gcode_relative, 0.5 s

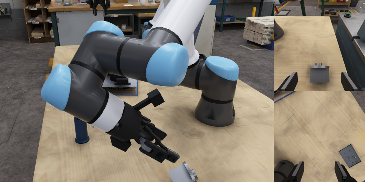R 399 -391 303, -1 -1 -100, 78 -63 0, 60. L 381 740 150, -79 2 -61, 1 100 1, 80. Camera 562 1199 510, -22 -88 -41, -97 24 0

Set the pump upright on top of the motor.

T1 G91 G1 X0.1 Y0.1 Z0.0
T2 G91 G1 X-5.3 Y5.4 Z-74.6 A-0.3 B-0.1 C0.3 S80.1
